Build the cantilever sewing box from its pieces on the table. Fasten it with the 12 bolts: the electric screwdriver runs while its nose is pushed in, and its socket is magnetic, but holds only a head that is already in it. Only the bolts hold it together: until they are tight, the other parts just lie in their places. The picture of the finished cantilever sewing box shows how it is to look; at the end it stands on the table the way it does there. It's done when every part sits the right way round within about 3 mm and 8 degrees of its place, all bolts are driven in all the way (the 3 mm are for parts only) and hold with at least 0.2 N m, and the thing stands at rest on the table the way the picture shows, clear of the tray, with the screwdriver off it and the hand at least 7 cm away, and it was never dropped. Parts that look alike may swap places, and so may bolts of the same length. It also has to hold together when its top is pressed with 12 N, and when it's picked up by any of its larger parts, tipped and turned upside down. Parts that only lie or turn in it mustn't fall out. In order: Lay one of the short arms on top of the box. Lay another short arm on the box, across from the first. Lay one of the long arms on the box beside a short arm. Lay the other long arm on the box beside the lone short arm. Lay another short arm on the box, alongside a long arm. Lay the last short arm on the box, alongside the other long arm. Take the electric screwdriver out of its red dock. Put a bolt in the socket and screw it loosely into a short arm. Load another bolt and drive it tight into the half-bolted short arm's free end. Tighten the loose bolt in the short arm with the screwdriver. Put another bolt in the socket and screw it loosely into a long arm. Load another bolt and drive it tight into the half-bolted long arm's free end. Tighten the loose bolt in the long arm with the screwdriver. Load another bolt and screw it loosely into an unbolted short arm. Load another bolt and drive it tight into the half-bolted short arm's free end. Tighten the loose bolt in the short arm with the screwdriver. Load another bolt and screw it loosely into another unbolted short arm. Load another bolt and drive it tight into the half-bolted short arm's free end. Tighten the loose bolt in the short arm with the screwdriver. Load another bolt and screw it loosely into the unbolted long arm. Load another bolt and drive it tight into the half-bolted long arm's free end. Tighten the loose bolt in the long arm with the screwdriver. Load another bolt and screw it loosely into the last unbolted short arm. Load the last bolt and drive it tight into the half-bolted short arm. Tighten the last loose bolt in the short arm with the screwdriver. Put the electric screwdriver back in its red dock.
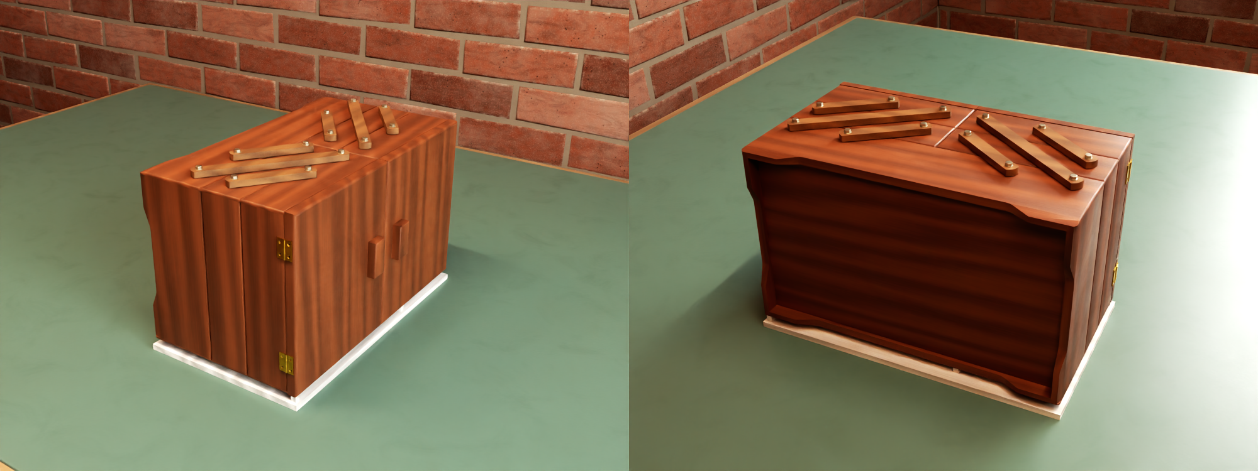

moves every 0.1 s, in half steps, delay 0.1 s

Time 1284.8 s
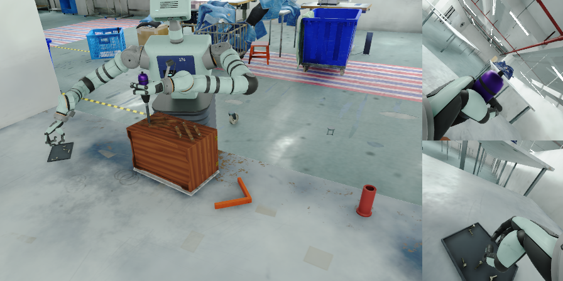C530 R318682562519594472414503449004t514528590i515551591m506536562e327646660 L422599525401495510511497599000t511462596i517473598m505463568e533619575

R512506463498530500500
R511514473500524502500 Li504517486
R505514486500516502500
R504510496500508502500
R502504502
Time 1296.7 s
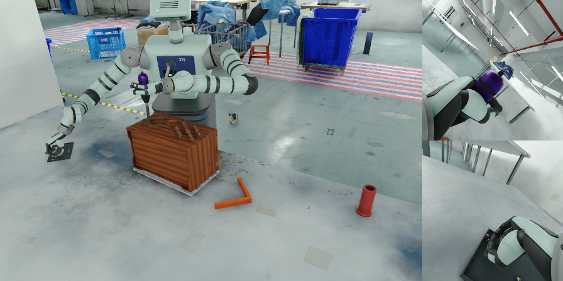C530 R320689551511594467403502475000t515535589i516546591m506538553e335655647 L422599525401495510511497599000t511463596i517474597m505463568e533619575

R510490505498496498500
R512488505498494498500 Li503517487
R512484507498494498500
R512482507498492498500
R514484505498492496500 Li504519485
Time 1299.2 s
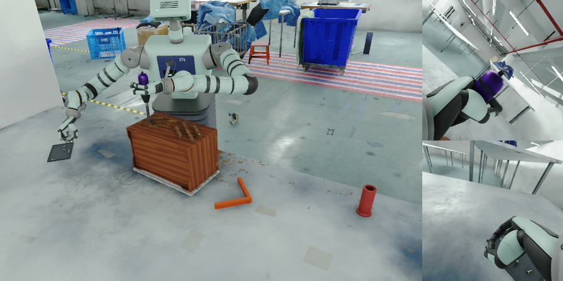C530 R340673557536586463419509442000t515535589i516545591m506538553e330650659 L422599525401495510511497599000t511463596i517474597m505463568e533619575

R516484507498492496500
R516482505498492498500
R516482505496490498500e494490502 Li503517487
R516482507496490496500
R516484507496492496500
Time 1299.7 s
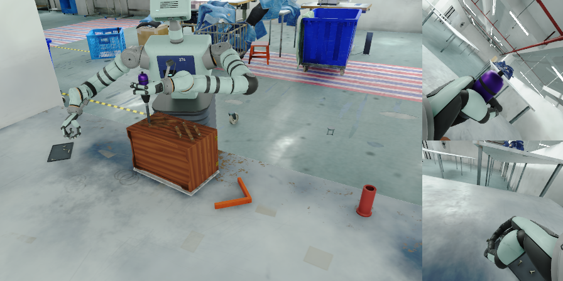C530 R344669558542583464425510435000t516535589i516545591m506538553e328648661 L422599525401495510511497599000t511462596i517473598m505463568e533619575

R516484507498492496500 Li504519485
R516482507498492496500 Li504519484
R516482507496492496500
R516484507496490496500
R518484507496490496500 Li504518485
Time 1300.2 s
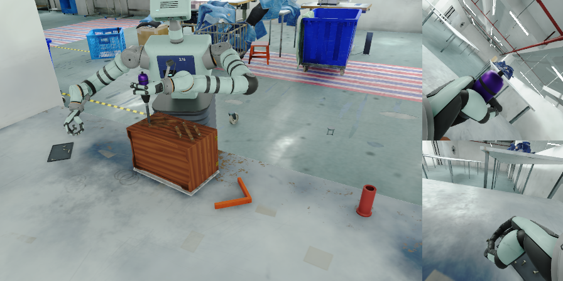C530 R349666559548581465431510429000t516535589i516545591m506538553e328647662 L422599525401495510511497599000t511462597i517474597m505463568e533619575

R518484505498492498500 Li504517486
R518484505498492498500
R518482507496492496500
R518482507496492496500
R518482507496490496500
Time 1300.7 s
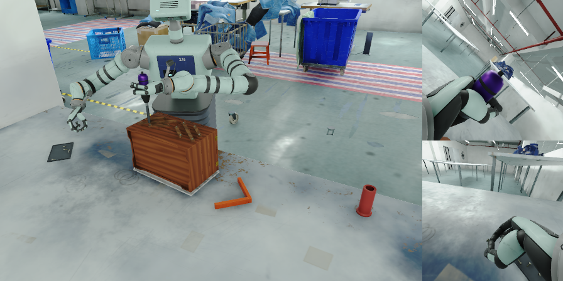C530 R353662561552578467437510423000t516535589i516545591m506538553e327646663 L422599525401495510511497599000t511463596i517474597m505463568e533619575

R518484505498490496500 Li503517487
R518484505498492496500
R516484505496492496500
R518484507496492498500 Li504519484
R518484507496492498500
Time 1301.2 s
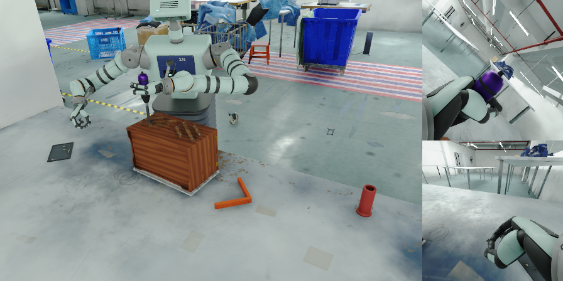C530 R358658562557576469444509418000t516535589i516545591m506538553e327646664 L422599525401495510511497599000t511462596i517473598m505463568e533619575

R516482505498492496500
R516484505498490496500 Li504518486
R516484505496490496500
R516484505496492496500
R516484507498492496500 Li504519484
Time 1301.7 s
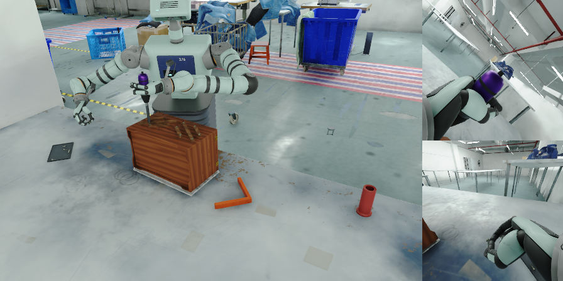C530 R362655563562573472451508413000t516535589i516545591m506538553e326645664 L422599525401495510511497599000t511462596i517473598m505463568e533619575

R516484507498492498500
R516486507496492498500
R516486505496492496500 Li504518486
R516484505498492496500
R516484505498492496500
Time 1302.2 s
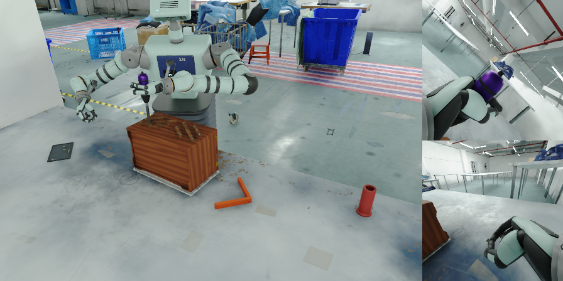C530 R367651564567570475458507410000t516535589i516545591m506538553e326644664 L422599525401495510511497599000t511462596i517473598m505463568e533619575

R516484505496492496500 Li504519484
R518482505496492496500
R518482507496492498500
R516484507496492498500 Li504518486
R516486507498492496500
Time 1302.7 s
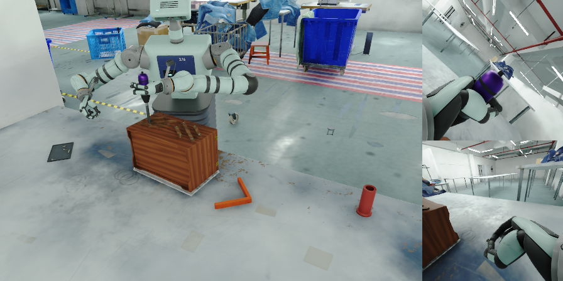C530 R371648565570568477465505406000t516535589i516545591m506538553e326644663 L422599525401495510511497599000t511462597i517474597m505463568e533619575

R516486507498490496500e504506492
R516484505496490498500 Li504519484
R516484507496492498500
R517484509498492496500
R516484507498492496500t501509495 L504488506498502500500i504518486
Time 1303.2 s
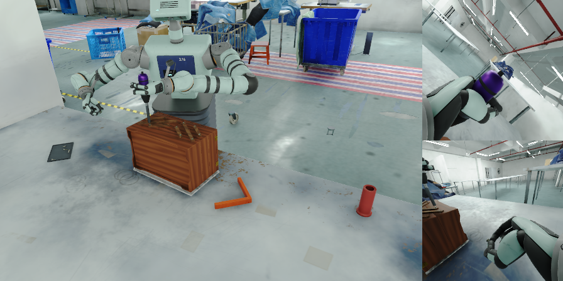C530 R375644567574565482473504404000t516535589i516545591m506538553e326645662 L422599525401495510511497599000t511462597i517474597m505463568e533619575

R516484505498492496500 L507478510496508502500
R516486505498492496500 L511466517494516506500
R516486507496492498500 L515456523491522511500i504519484
R516484505496492498500 L518452529489526511500
R516484505496492496500 L520450531489528513500
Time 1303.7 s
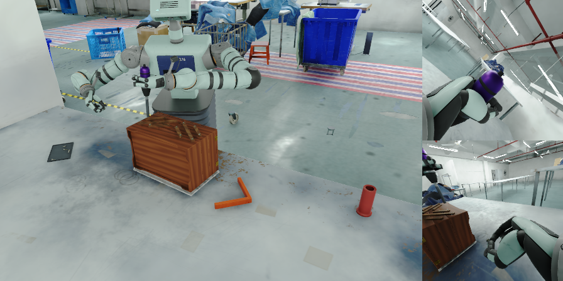C530 R379641568577562486481502402000t516535589i516545591m506538553e326644661 L425590530404489526526504596000t511462597i517474597m505463568e537609575

R516486505498492496500 L522448535489530513500i504518486e510454503
R516486505498492496500 L520448539489530513500e506462504
R518484505496492498500 L518452543489530513500
R518484505496492498500 L516456545487530513500i504519484
R516484507498492496500 L515462547487530513500
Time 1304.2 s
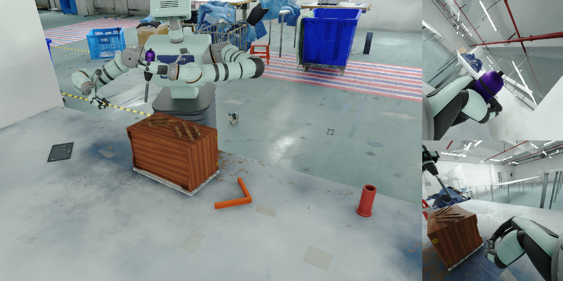C530 R384638569580560490488499401000t516535589i516545591m506538553e327645659 L430577541417482553549519585000t511462596i517473598m505463568e539600576

R516484507498492496500 L513468549489530513500
R516484505496492496500 L511474553489530513500i504518486
R516484505496492496500 L511478553487528513500
R512488505 L508486538490520509500
R506494504500498500500 Li504519484
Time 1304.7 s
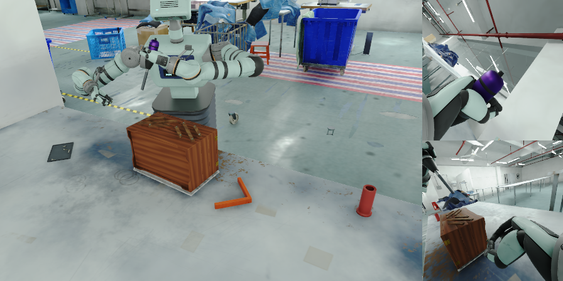C530 R388634570582557494495497400000t516535589i516545591m506538553e327645657 L433572554434479572565533569000t511462596i517473598m505463568e538600576

hold
hold
L502494504498502500500
R506494504498498500500 L507492520494510504500i504517486
R512488505496494498500e505508488 L510490542491520511500
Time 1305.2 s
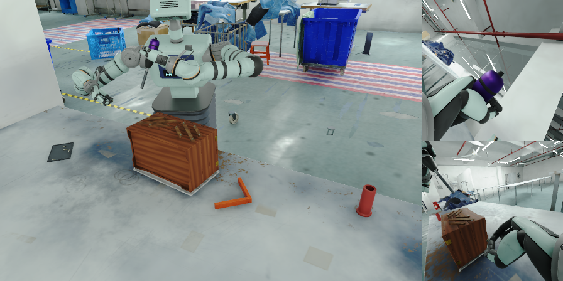C530 R388634570582557495496497400000t516535589i516545591m506538553e327645656 L433571556438480576567535565000t511463597i517474597m505463568e537600576

R516484505496492498500 L511492553489528515500
R516484505498492498500 L511496553487530515500
R516484505498492496500 L509498548487530513500
R518484507496492496500 L506502546489530513500
R518484507496492496500 L506506544487530513500
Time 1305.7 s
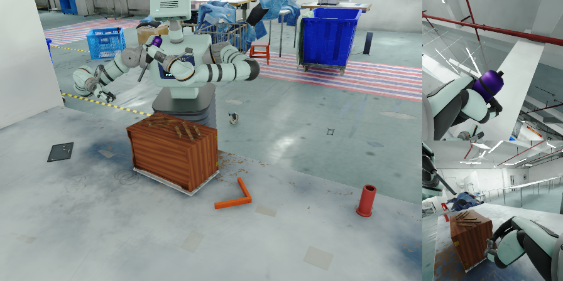C530 R392631571584555499503493400000t516535589i516545591m506538553e328645653 L436571569462482591576550541000t511463596i517474597m505463568e532604574

R516486507498492496500 L506510542487530513500
R516484505498492496500 L504516540489530515500
R516484505496490496500 L502520540487530515500i503516487
R516484505496490496500 L498524536487530513500
R518484507496492498500 L496528532487530513500
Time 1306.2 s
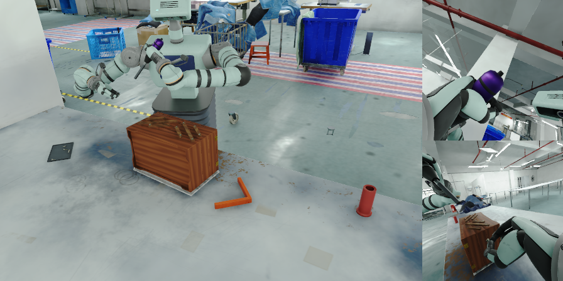C530 R397627572585552505511490401000t516535589i516545591m506538553e328646650 L437577580491489599576563514000t511463596i517474597m505463568e522609571

R518484507496492496500t500509495 L493532524489528513500i503517487
R518484505498492496500 L491536515489526513500
R518484505498492496500e509506479 L488534507491520511500i504517486
R518484505496492496500t500509494 L488528503492514506500i504519484
R514486505496494498500 L490520501
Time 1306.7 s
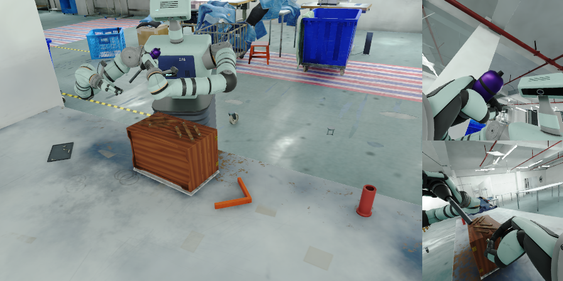C530 R401624573586549510518487403000t516535589i516545591m506538553e330647646 L435587583512497599570571493000t511463596i517474597m505463568e508614571

R510488503498496500500 L494510500i504517486
R508492504500496500500 L500502502498502502500
L502498504
hold
hold
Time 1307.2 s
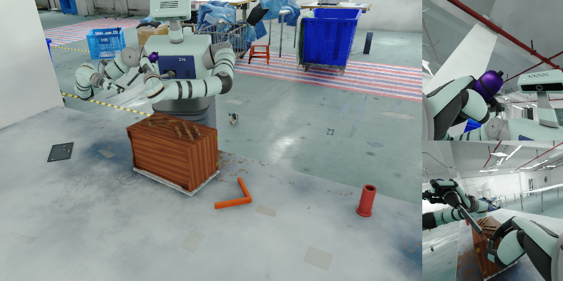C530 R402623574586549512521486403000t516535589i516545591m506538553e330646645 L433589583514498599570571492000t511463596i517474597m505463568e505615571

hold
hold
Li503516487
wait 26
Li503516488
hold
hold
Li504518485
hold
L502498502
L500500502i503517487
L496504504
L494506504t514485493
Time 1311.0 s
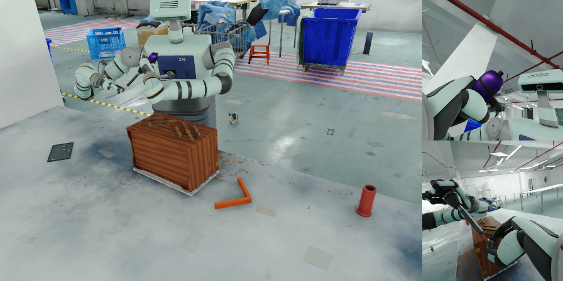C530 R402623574586549512521486403000t516535589i516545591m506538553e330646645 L433590583514498599570571492000t511462596i517473598m505463568e505616571

L494504504i504518485
L496502504
R502496502 L498500502
Li504517486
L502496504i503516487
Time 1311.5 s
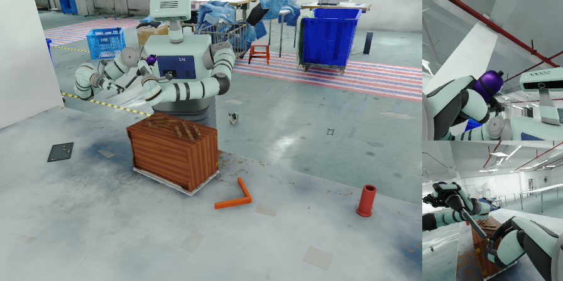C530 R402623573586549512521486403000t516535589i516545591m506538553e330646645 L431592583514498599570571491000t511462596i517474597m505463568e503616571

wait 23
Li503516488
hold
L504498502
Ri502490493 Li504518485
L502500502
L502500500
L500500500i503517487
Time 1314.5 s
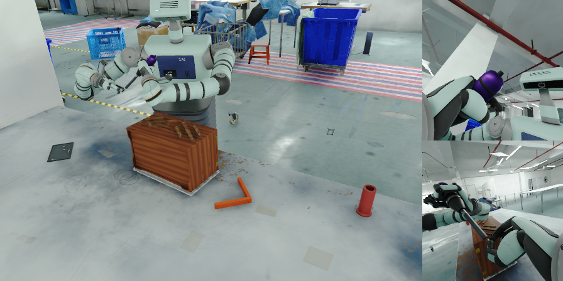C530 R402623573586549512521486403000t515535589i516545591m506538553e330646645 L431593582514498599570571492000t511462596i517474597m505463568e503617572

L500500502
L500498504
Li504519485
L502496506t514485494
L501494510i504519484
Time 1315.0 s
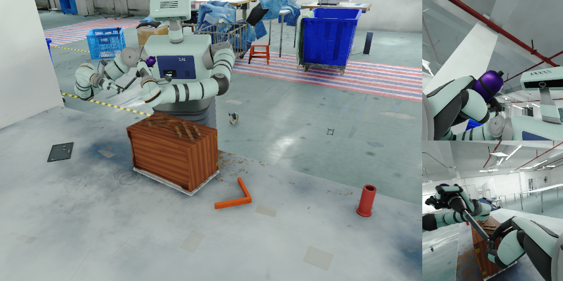C530 R402623573586549512521486403000t515535589i517545591m506538553e330646645 L430593582514498599570571492000t511462596i517473598m505463568e502617572

L501494512
L501492512
L502492508i504517486
hold
Lt514485493
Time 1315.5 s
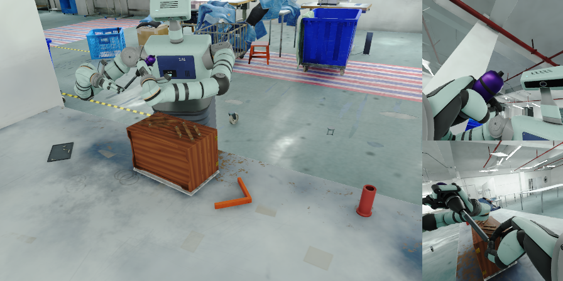C530 R402623574586549512521486403000t515535589i517545591m506538553e330646645 L430592584514498599570571492000t511462597i517474597m505463568e503617572

hold
Li503516487
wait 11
Rt502509495
hold
hold
hold
hold
hold
Ri501491494
hold
hold
L504498500
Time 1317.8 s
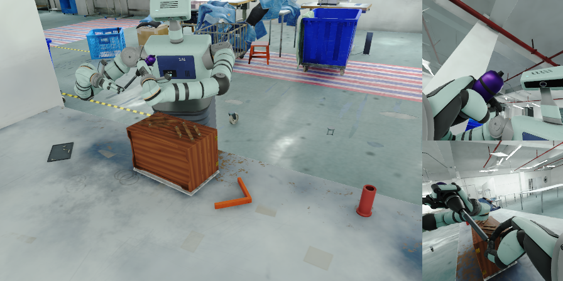C530 R402623573586549512521486403000t515535589i517545591m506538553e330646645 L430592584514498599570571492000t511463596i517474597m505463568e503617572

L506502494
L506502492
Ri501490493
L502496504
L500496508i503516488
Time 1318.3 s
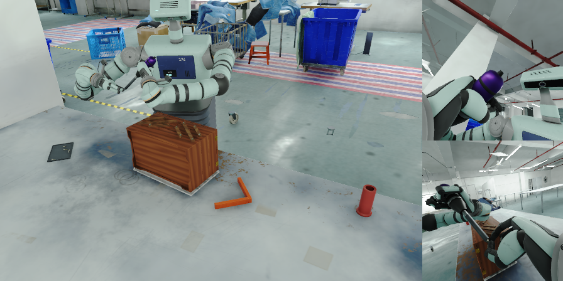C530 R402623573586549512521486403000t515535589i516546591m506538553e330646645 L430593582514498599570571492000t511463596i517474597m505463568e502617572

L501494510
L501494510
Ri502491493 L497494514494494498500i504518486
L493492524488488493500i504518485
L492492530483484491500
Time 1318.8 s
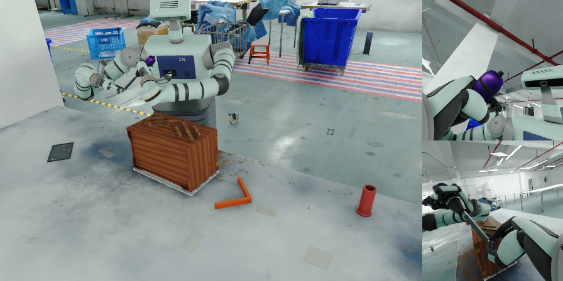C530 R402623573586549512521486403000t515535589i516546591m506538553e330646645 L429593584511501599571570492000t511462596i517473598m505463568e505615571

L490494531481484491500
L488496529481484491500i503517487
Rt502508495i501491494 L484498529483482489500
Rt502507496i501492495 L489498521488486493500
Rt502508496i501491494 Li504519485
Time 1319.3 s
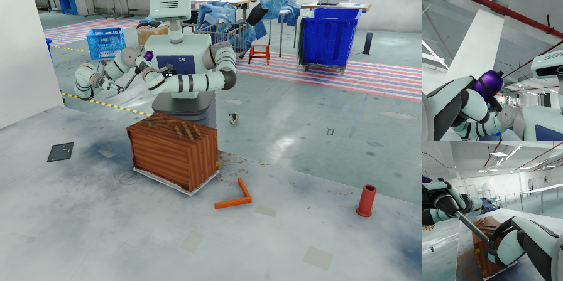C530 R402623573586549512521486403000t515535589i517546591m506538553e330646645 L424593592496516599579561493000t511462596i517473598m505463568e511609570

Rt502509495i501490493 Li504519484
Rt502510495i501489493
hold
L498492502508490502500i504517486
L492486502522472507500
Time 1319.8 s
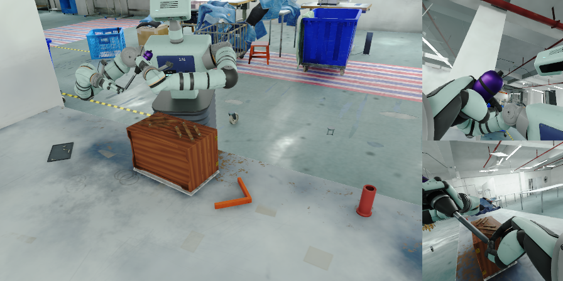C530 R402623573586549512521486403000t515535589i516546591m506538553e330646645 L424593592494516599579561495000t511462596i517474597m505463568e512610571

Rt503510494 L490484501533458512500
L490484497537454514500i503516487
L492484494539454512500
L492484494539454514500
L494486494529464510500
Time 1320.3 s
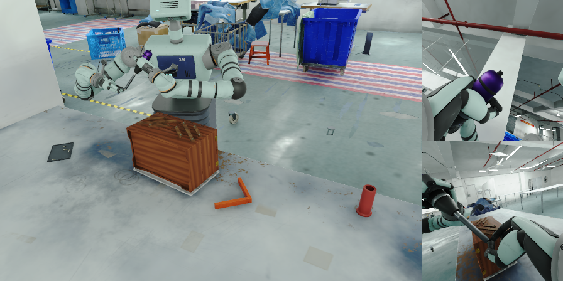C530 R402623573586549512521486403000t515535589i516546591m506538553e330646645 L419589590456482588565561545000t511463596i517474597m505463568e522631576

L498492498512484505500
L502496502502496502500
hold
hold
hold
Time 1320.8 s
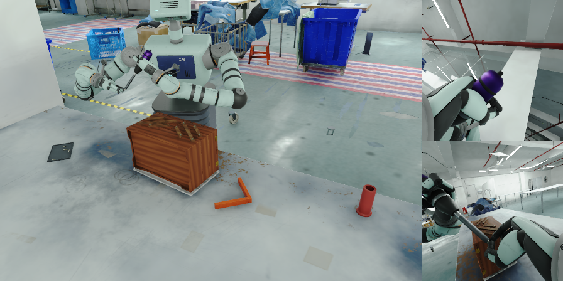C530 R402623573586549512521486403000t515535589i516546591m506538553e330646645 L418588589447472580557558558000t511463596i517474597m505463568e522636578

hold
L500494500506490504500
L496490496523472509500
L494488492533460510500
L495488490537456512500
Rt503510495i503489492 L495488488537454514500
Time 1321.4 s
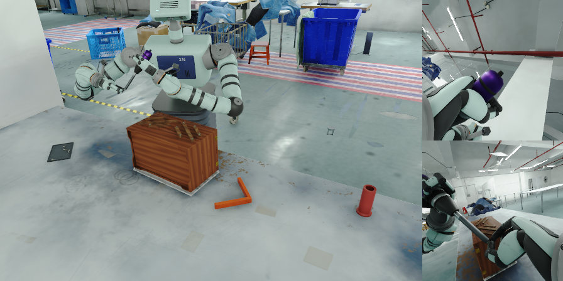C530 R402623573586549512521486403000t515535589i516546591m506538553e330646645 L417586587434456561539548578000t511463596i517474597m505463568e512660593

L495488486537454514500
L499490488533462510500e389560634
L502492494516480505500
L504494498504494504500
hold
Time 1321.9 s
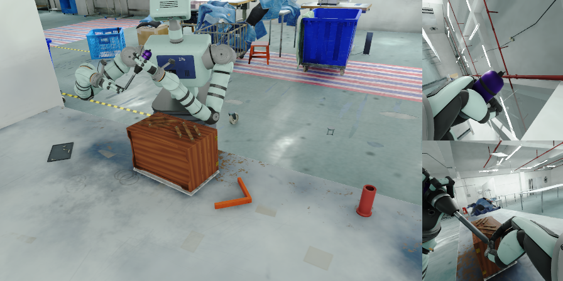C530 R402623574586549512521486403000t515535590i516546591m506538553e330646645 L416584583424440526510529595000t511463596i517474597m505463568e491674618

L502496502
hold
hold
L500498508492510498500
L503500514476528493500
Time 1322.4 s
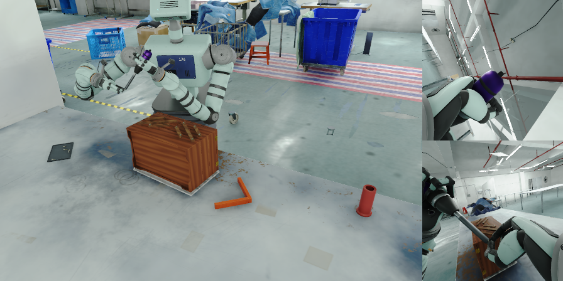C530 R402623574586549512521486403000t515535590i516546591m506538553e330646645 L416584583425439527510529595000t511463596i517474597m505463568e493674615

L505504516465540490500
L509504516461546488500
L511506515461546488500i503516488e597366377
L511506515461546488500
L509504514467538490500
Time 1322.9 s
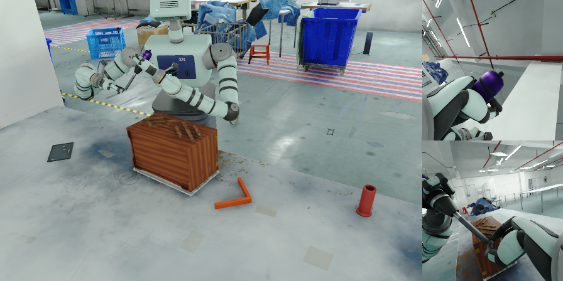C530 R402623573586549512521486403000t515535590i516546591m506538553e330646645 L417587588438462569546553571000t511462596i517474597m505463568e519645582

L506500506482520495500i504518486
Li504518485
hold
L504496502498502500500
Li503517487
